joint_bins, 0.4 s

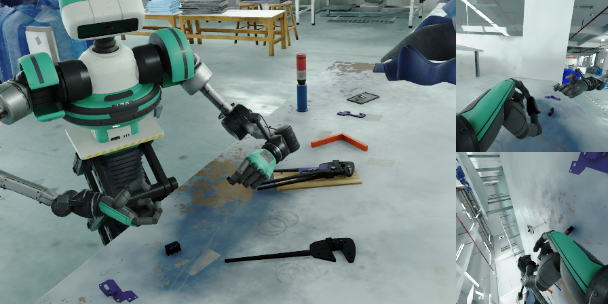R joints 86 63 -104 109 -123 -18 -19, 551 -71 160, 20 88 42, 67 19 -71, 18, tips 17 24 106, 17 71 107, 6 44 74, -10 40 66, -22 39 59. L joints 35 30 -12 87 106 -64 -25, 561 114 121, -14 -82 -55, -75 45 -48, 19, tips 17 -23 107, 17 -70 107, 6 -45 63, -10 -42 56, -22 -42 51. Torso joints 180. Base. Camera 1505 -371 720, -80 42 -43, 50 86 -9

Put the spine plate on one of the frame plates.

128 128 128 128 128 128 128 48 128 128 128 128 128 128 128 128 128 128 128 128 128 128 128 121 167 146 138 120 113 134 11 128 128 128 128 128 128 128 128 128 128 128 128 128 128 128 128 128 128 128
